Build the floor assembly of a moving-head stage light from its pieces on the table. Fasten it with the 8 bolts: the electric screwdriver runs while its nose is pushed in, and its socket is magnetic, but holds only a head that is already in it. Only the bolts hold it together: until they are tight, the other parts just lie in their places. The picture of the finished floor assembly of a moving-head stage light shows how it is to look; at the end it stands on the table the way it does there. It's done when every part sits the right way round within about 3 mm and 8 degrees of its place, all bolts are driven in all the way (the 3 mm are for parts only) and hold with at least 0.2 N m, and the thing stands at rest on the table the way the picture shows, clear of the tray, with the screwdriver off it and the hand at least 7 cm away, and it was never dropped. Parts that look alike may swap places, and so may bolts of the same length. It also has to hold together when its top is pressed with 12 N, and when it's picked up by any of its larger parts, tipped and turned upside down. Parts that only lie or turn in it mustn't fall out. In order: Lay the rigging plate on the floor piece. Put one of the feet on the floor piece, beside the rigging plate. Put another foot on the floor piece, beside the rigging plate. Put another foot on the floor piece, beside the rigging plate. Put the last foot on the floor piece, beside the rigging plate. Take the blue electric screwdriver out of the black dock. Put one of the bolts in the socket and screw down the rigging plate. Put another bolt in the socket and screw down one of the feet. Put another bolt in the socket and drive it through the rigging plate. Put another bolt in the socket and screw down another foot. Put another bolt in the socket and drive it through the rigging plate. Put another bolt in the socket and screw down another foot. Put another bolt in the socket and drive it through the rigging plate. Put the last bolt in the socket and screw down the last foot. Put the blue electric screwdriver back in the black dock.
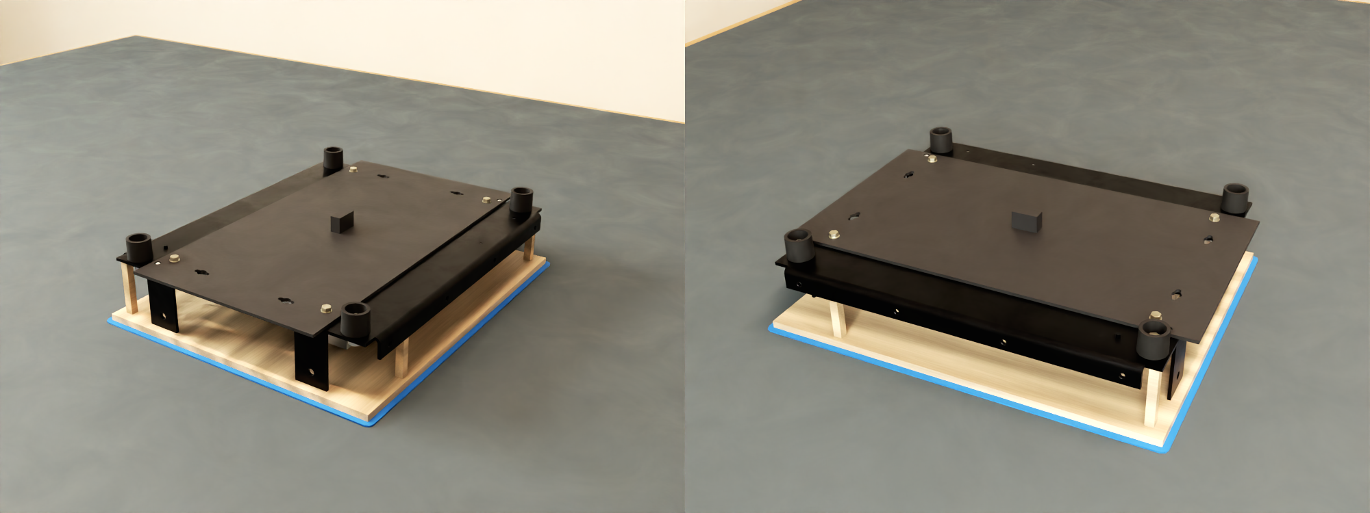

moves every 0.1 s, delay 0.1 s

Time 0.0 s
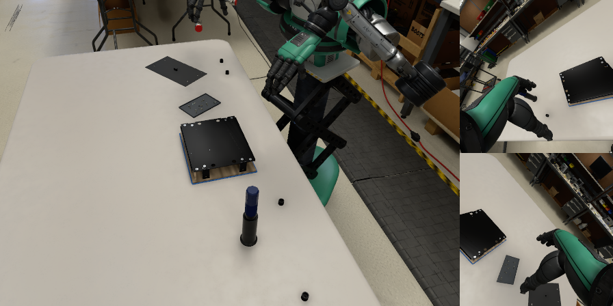C542 R482603540500600500416500446096t515488623i521606624m504606625r487607622l472604602e470596621 L538614455500600500584500554096t515512623i521394624m504394625r487393622l472396602e627614454

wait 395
Rm500499500
Ri498500500m500485500r500492501l500499501
Ri496500500m500453485r500462496l502480507
Ri495500500m501444465r502437471l505448498
Rm502457453r502445450l507437472
Ri498500500m502481463r502471451l505457452
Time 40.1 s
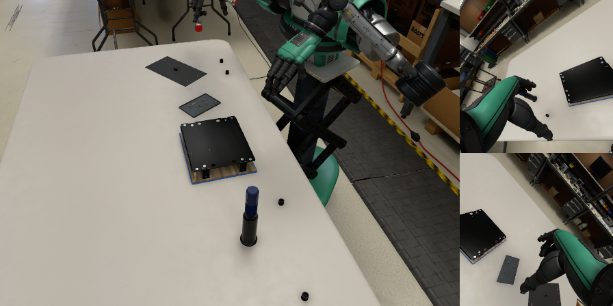C542 R482603540500600500416500446074t515488623i516605624m505549593r489545596l476554601e470596621 L538614455500600500584500554096t515512623i521394624m504394625r487393622l472396602e627614454

Rr501494471l503484462
Rl500501482
Rr501501497l500501495
Rm500500499l500501497
Rr500501499
Rr500500499l501500499
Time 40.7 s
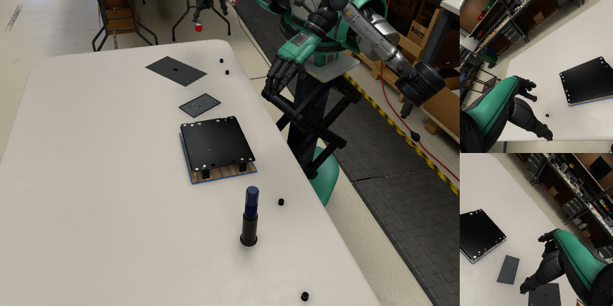C542 R482603540500600500416500446070t515489623i515605624m506544574r490540566l479539560e470596621 L538614455500600500584500554096t515512623i521394624m504394625r487393622l472396602e627614454

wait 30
Rt500505501i499496501
Rt500510501i499490501
Rt500511501i500489501
Rt500511500i500487497
Rt500511495i500487490
Rt500512487i501486483
Rt500512483i501489485
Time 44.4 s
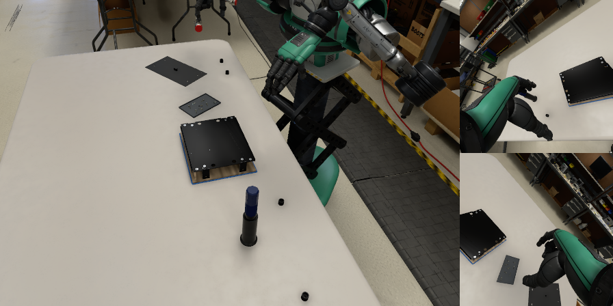C542 R482603540500600500416500446039t515508620i515582616m506544574r490540566l479539560e470596621 L538614455500600500584500554096t515512623i521394624m504394625r487393622l472396602e627614454

Rt500509487i501490492
Rt501511493i501490498
Rt501511497i501488500
Rt502510499i501493500
Rt501508500i501495500
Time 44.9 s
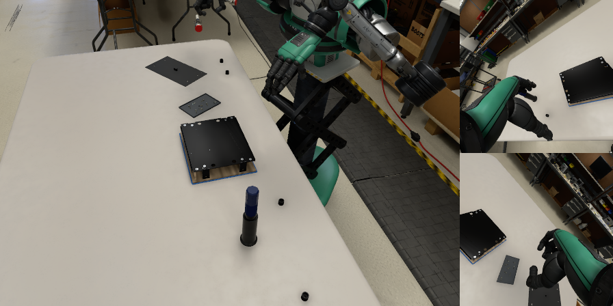C542 R482603540500600500416500446015t517524606i517566608m506543574r490540566l479539560e470596621 L538614455500600500584500554096t515512623i521394624m504394625r487393622l472396602e627614454

Rt501506500i501497500
Rt500505500i500497500
Rt500499498i501494498m500500499r500500499l500500499
Rt501507496i502487494m500500497r500500497l500500497
Rt502515492i504482490m500500497
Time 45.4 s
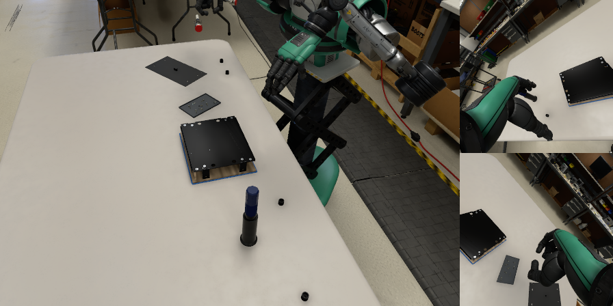C542 R482603540500600500416500446007t517530606i518561607m506543574r490540565l479539560e470596621 L538614455500600500584500554096t515512623i521394624m504394625r487393622l472396602e627614454

Rt501514494i502488493m500500497r500500497l501500497
Rt499495503i498511505m500500502r500500502l500500502
Rt499493504l500500502
Rr500500502
Rm500500502r500500501l500500501
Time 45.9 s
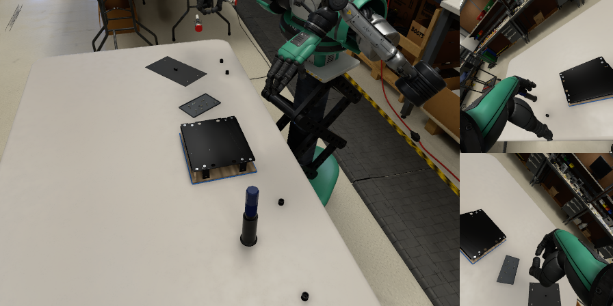C542 R482603540500600500416500446004t518533605i518561607m506543573r490540565l479539559e470596621 L538614455500600500584500554096t515512623i521394624m504394625r487393622l472396602e627614454

Rm500500501
hold
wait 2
R502501499499500499500
R504503497498499496500
R508505495497497493500
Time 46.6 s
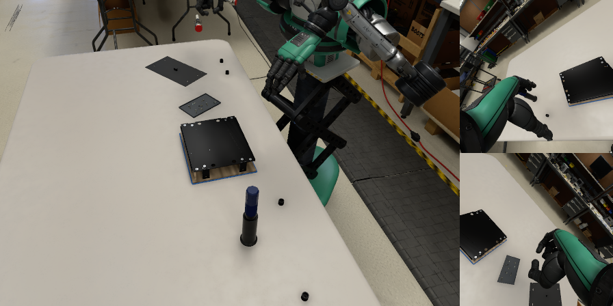C542 R483604539503600498416502445006t518532606i518563608m506543574r491540566l479539560e470597621 L538614455500600500584500554096t515512623i521394624m504394625r487393622l472396602e627614455

R511507493496496490500
R516509491494496486500
R520509490492496482500
R524508489490496479500
R528506489489496475500e502520508
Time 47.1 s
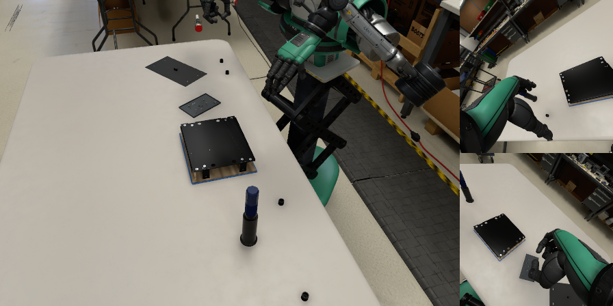C542 R493608534529595488423516438006t518532606i518563608m506543574r491540566l479539560e470605622 L538614455500600500584500554096t515512623i521394624m504394625r487393622l472396602e627614455

R531502489488496471500
R533496490487497467500
R533490492486499463500
R531483494486500459500e507529514
R526474496487501455500
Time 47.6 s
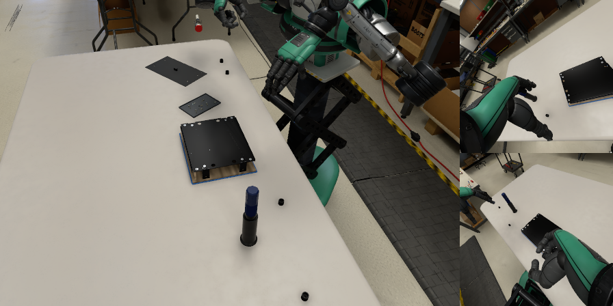C542 R513602529581550471447545428006t518532606i518563608m506543574r491540566l479539560e472618627 L538614455500600500584500554096t515512623i521394624m504394625r487393622l472396602e627614455

R518466499487503452500
R507459502487505449500e515530519
R495455506488507446500
R479453509490508443500e520528522
R462456512491508440500e522528523
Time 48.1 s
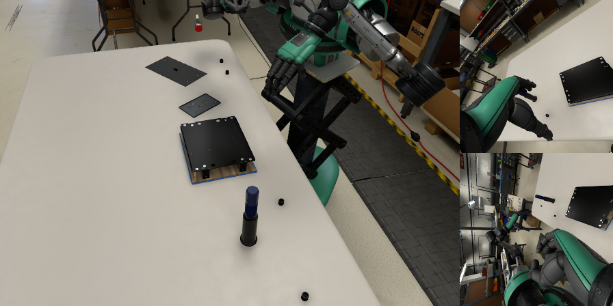C542 R511577531582460459491561421006t518532606i518563608m506543574r491540566l479539560e480633637 L538614455500600500584500554096t515512623i521394624m504394625r487393622l472396602e627614455

R446462516492509438500
R431472520493510437500e526524525
R418485524493511436500e528519527
R407502529493512434500
R400520535494513433500e530513527
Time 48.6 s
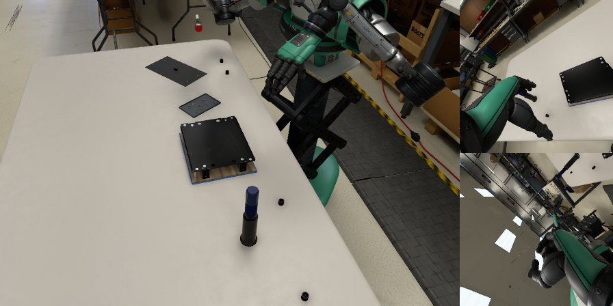C542 R473566541501409459531540413006t518532606i518563608m506543574r491540566l479539560e493643650 L538614455500600500584500554096t515512623i521394624m504394625r487393622l472396602e627614455

R398538542493513431500
R402556549493514431500
R413571554492515433500e528499527
R429581557492516436500e525496524
R447587557493516438500e523495521
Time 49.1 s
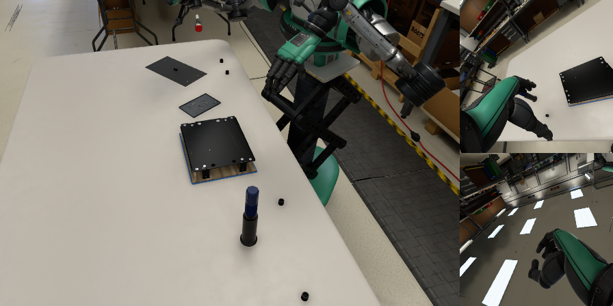C542 R423597566408466479526490404006t518532606i518563608m506543574r491540566l479539560e506643665 L538614455500600500584500554096t515512623i521394624m504394625r487393622l472396602e627614455

R465587557493516441500
R481582555493516445500e518490518
R495573552493516449500
R505562547493515453500
R511550543493514457500e509486512
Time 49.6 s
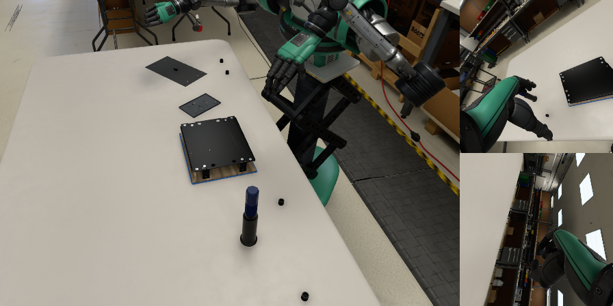C542 R415644596421561504476475406006t518532606i518563608m506543574r491540566l479539560e516638674 L538614455500600500584500554096t515512623i521394624m504394625r487393622l472396602e627614454

R515539538492512461500e507485511
R518527533492511465500e505485510
R519518528493510469500e503487508
R518511523493509473500e502487507
R516505518493507477500
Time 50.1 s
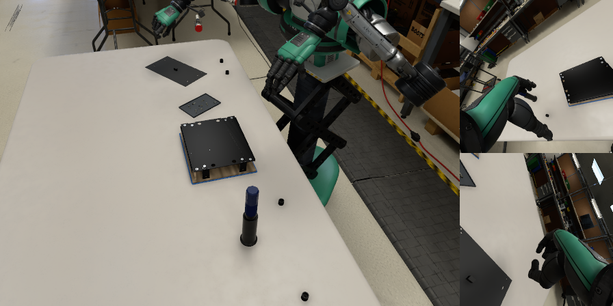C542 R424656611463593504450483415006t518532606i518563608m506543574r491540566l479539560e519631679 L538614455500600500584500554096t515512623i521394624m504394625r487393622l472396602e627614454

R515501514494506480500e500490504
R513498511495505483500
R511497509496504486500e499490504
R509497506496502489500
R507497504497501492500e500494502
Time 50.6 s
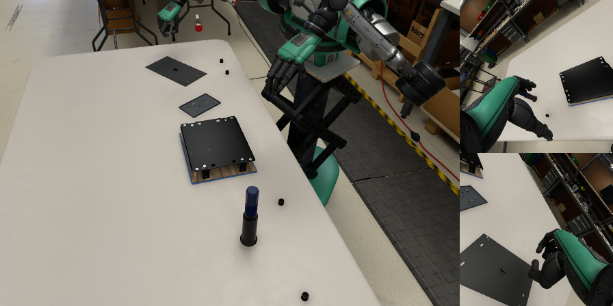C542 R432656616492600496440492421006t518532606i518563608m506543574r491540566l479539560e519628680 L538614455500600500584500554096t515512623i521394624m504394625r487393622l472396602e627614454

R504496503498501495500
R503498502499501497500
hold
hold
hold
hold
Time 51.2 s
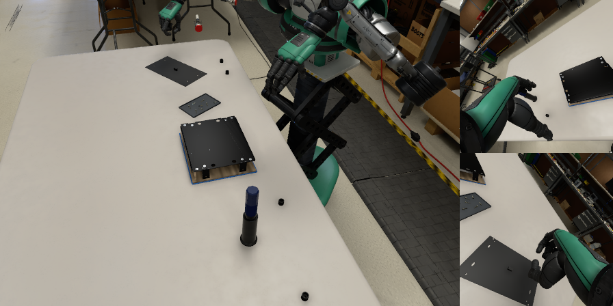C542 R433655617495600495439493421006t518532606i518563608m506543574r491540566l479539560e519627681 L538614455500600500584500554096t515512623i521394624m504394625r487393622l472396602e627614455

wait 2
R500502500
R500506500
R500514500
R500523500
R500533500
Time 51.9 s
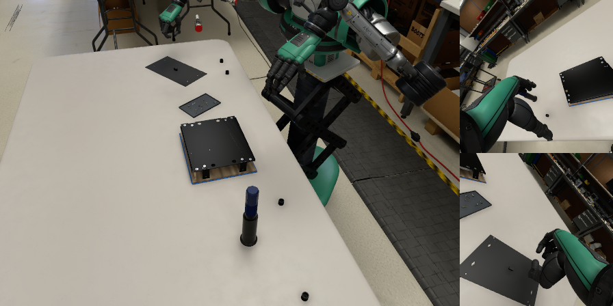C542 R433661616496600495439493421006t518532606i518563608m506543574r491540566l479539560e520628680 L538614455500600500584500554096t515512623i521394624m504394625r487393622l472396602e627614455

R500542500e506504501
R501547501
R500547501
R499542500
R499535500
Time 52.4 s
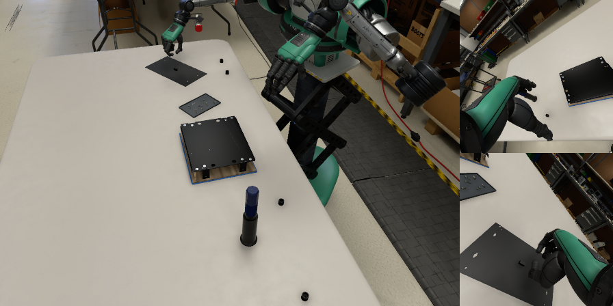C542 R433686617496600495439493421006t518532606i518563608m506543574r491540566l479539560e521631680 L538614455500600500584500554096t515512623i521394624m504394625r487393622l472396602e627614455

R500527500e499502499
R501518500
R501511500
hold
R500501500
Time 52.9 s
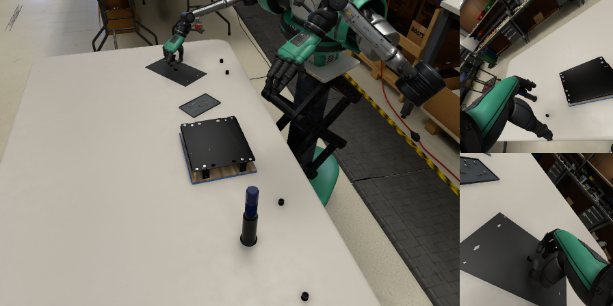C542 R433693617495600495439493421006t518532606i518563608m506543574r491540566l479539560e521632679 L538614455500600500584500554096t515512623i521394624m504394625r487393622l472396602e627614454

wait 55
R500501500
R500503500
R500507499
R500511498
R500514498
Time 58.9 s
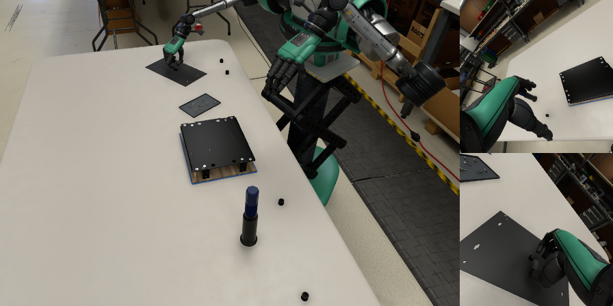C542 R433696616496600495439493421006t518532606i518563608m506543574r491540566l479539560e520632679 L538614455500600500584500554096t515512623i521394624m504394625r487393622l472396602e627614455

R499512499
R500509500
R500504499
R500501500
R500501500t500499501
hold
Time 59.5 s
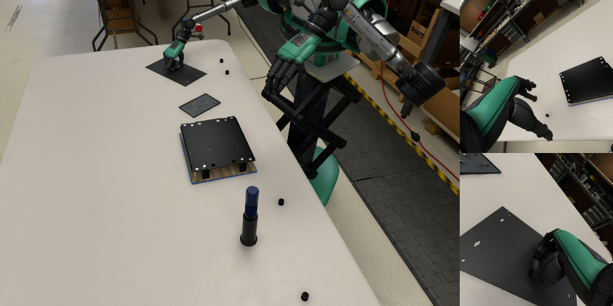C542 R433699616495600495439493421006t518532606i518563608m506543574r491540566l479539560e519633678 L538614455500600500584500554096t515512623i521394624m504394625r487393622l472396602e627614455

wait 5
Rt500499502
R500502500t500500501i500499500
Rt500502501
Rt500502499i500498499m500500499l500500499
Rt501505498i501495498m500500497r500500497l500500497
Rt501505498l501500497
R500501500m500500497
Rt500503500i500498500m500500497r500500497l501501498
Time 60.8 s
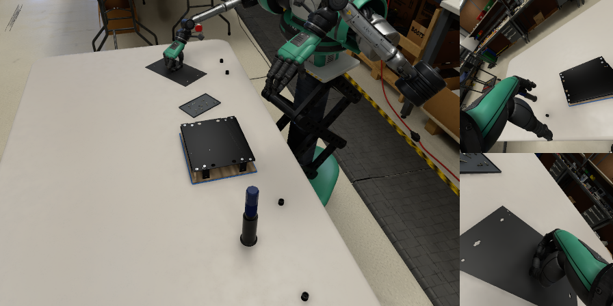C542 R433700616495600495439493421000t518536604i519558606m506543571r491540563l479539557e519633678 L538614455500600500584500554096t515512623i521394624m504394625r487393622l472396602e627614455

Ri500498500m500500497l500500498
Rt500503500m500500497r500500497l500500498
Rt500503499i500497499m500500497r499500497l500500498
R500501500t500504499m500500497l500501498
R500502500m500500497r500501497l500501498
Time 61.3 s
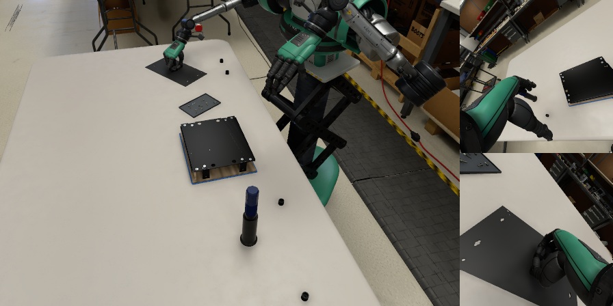C542 R433700616495600494439493421000t518537605i519557606m506543565r490540558l479540553e520633678 L538614455500600500584500554096t515512623i521394624m504394625r487393622l472396602e627614455

Rm500500497r500501498l500501498
Rm500501498
Rr500501499l500501499
Rm500501499l500501499
Rm500501499r500502499
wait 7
Re514533485
hold
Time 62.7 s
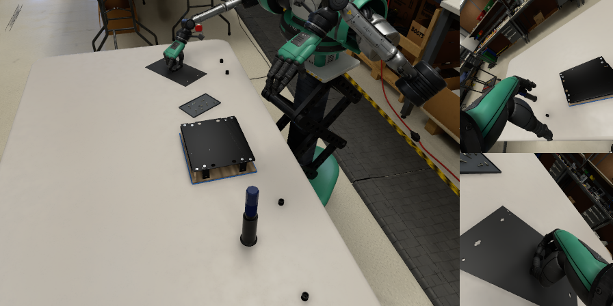C542 R433700616495600495439493421000t518538605i519557606m506545563r490543556l478542551e521638676 L538614455500600500584500554096t515512623i521394624m504394625r487393622l472396602e627614455

Rt501508496i502492496m500500501r499500501l501500501
R499501500t502515492i503486492m500499502l501499501
R499501500500501500500t503520488i504482488m500500501
Rt503520487
Rt503521487i504481487r500501499l500501499
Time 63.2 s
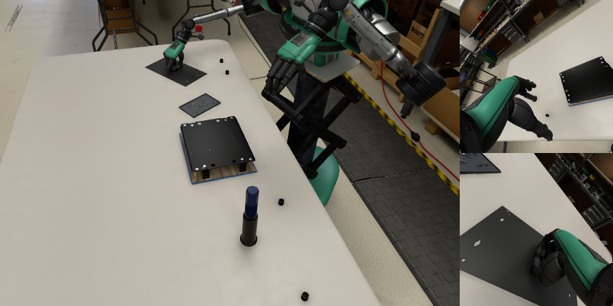C542 R433699616495600495438493422000t518538605i519557607m506545564r490542557l479541552e523642674 L538614455500600500584500554096t515512623i521394624m504394625r487393622l472396602e627614455

R500501500m500500499
hold
R500500500t503521486
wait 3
R500499500
hold
hold
R500498500i504481486
hold
R499497499
R500496499
R500495499
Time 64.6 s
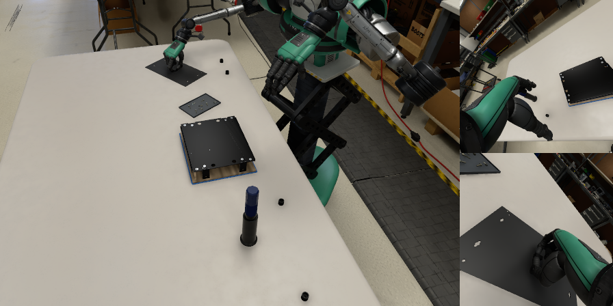C542 R433699616495600495438493422000t518538606i519557608m506545563r490543556l478542551e523641674 L537614455500600500584500554096t515512623i521394624m504394625r487393622l472396602e627614455

R500494500i504481485
R499493500
R500491500
R500486500
R500482500500499500500
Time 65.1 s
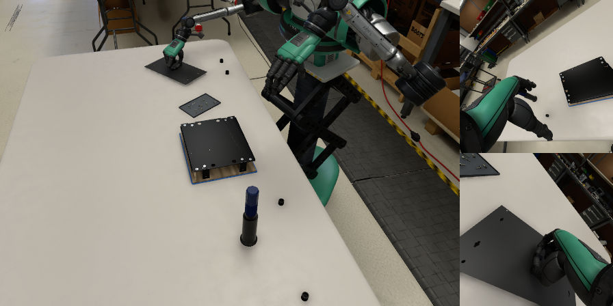C542 R433696616495600494438493422000t518538606i519557608m506545563r490543556l478542551e523641675 L537614455500600500584500554096t515512623i521394624m504394625r487393622l472396602e627614455

R500478498500498500500
R500474496500498500500
R499473490500497500500
R498474481500496500500
R497478470500495500500
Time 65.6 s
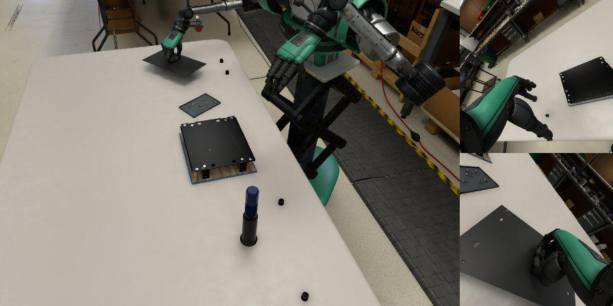C542 R432684610496600494443493418000t518538606i519557608m506545563r490543556l478542551e520637676 L537614455500600500584500554096t515512623i521394624m504394625r487393622l472396602e627614455

R495482461500495500500
R496486457500494501500
R500488455500494501500
R504490455500494500500
R507491455500494500500
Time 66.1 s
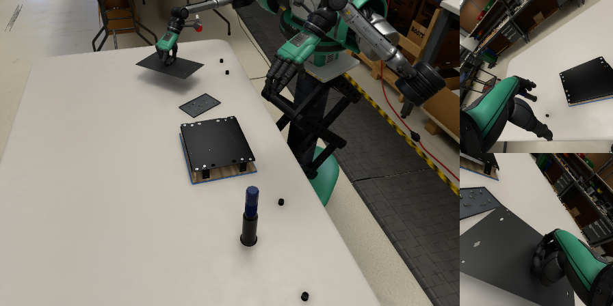C542 R432679588497600495451494413000t518538606i519557608m506545563r490543556l478542551e506632671 L537614455500600500584500554096t515512623i521394624m504394625r487393622l472396602e627614455

R509493455499494501500
R512494455499494501500
R514494454499495500500
R516493454499497500500
R517493454
